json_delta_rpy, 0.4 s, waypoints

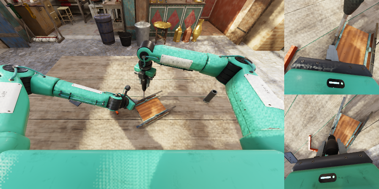R 553 -13 197, 0 1 -100, -50 -86 -1, 38. L 520 42 53, 50 -51 -70, -71 -70 0, 0. Base. Head 0 52. Camera 129 1 635, 61 0 -79, 0 -100 0

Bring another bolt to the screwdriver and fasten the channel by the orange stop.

{"right": {"position": {"x": 1.9, "y": -1.0, "z": -1.6}, "rotation": {"roll": -0.9, "pitch": 0.4, "yaw": 0.0}, "grip": 0.25}, "left": {"position": {"x": 0.3, "y": 0.7, "z": -5.7}, "rotation": {"roll": 0.5, "pitch": 0.6, "yaw": 0.1}}, "base": {"forward": -0.1, "left": 0.7, "turn_left": 0.0}, "head": {"pan": 0.1, "tilt": 0.0}}
